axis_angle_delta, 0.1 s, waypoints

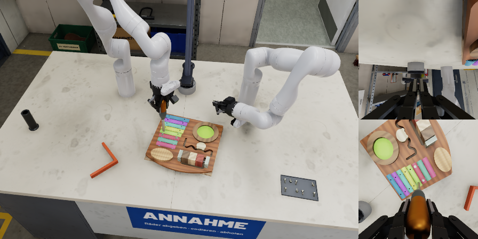R 337 -81 201, 0 1 -100, 76 -65 -1, 34. L 187 166 89, -64 -64 -42, 71 -71 0, 4. Camera 1191 87 1103, -65 -7 -75, -11 99 0

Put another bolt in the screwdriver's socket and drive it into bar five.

right position: -0.2 0.1 4.1; rotation: -0.99 -0.04 0.16 0.3; gripper: 0.0
left gripper: 0.0
